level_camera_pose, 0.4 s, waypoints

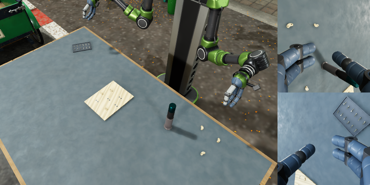R -370 733 1269, -50 78 -38, 33 58 75, 26, tips 0 -22 146, 12 21 147, -12 21 147. L 410 733 526, -35 78 -51, -74 -57 -36, 26, tips 0 22 146, 12 -21 147, -12 -21 147. Base. Camera 992, 0 78 63, 100 0 0
R407683567450578462533558575026t500500500i500500500m500500500 L603683381465578449426443464026t500500500i500500500m500500500 B500500500

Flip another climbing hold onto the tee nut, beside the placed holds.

R408683567450578462533558575026i500499500m500499500 L603683381464578449426443464026 B500500602
